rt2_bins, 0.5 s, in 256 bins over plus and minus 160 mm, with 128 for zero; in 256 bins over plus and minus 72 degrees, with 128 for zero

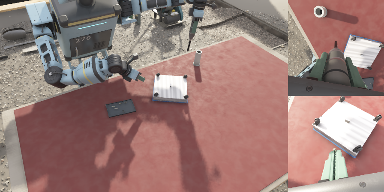R 522 133 116, 1 70 -72, 96 20 21, 2. L 458 493 290, 1 -10 -99, 84 -54 6, 36. Base. Camera 1362 -310 909, -63 34 -70, 47 88 1

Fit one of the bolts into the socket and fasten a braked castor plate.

0 117 187 131 156 150 115 255 149 37 131 115 128 128 253 128 128 128
